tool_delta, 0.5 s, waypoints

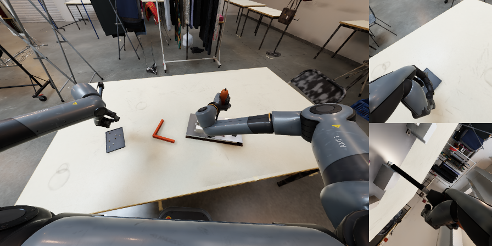R 252 431 501, 97 9 22, -22 6 97, 0, tips 38 57 106, 24 37 70, 6 36 69, -12 33 64. L -355 492 417, 47 85 24, 86 -50 5, 0, tips 17 -40 107, 24 -51 109, 6 -44 65, -13 -42 58. Base. Camera 603, 0 77 64, 100 0 0

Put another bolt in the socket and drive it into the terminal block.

R500503503500501500500t499503499i500509487m501510489r500510488 L494551499436489527500t501498499i500504497m500500500r500501500 B500500500
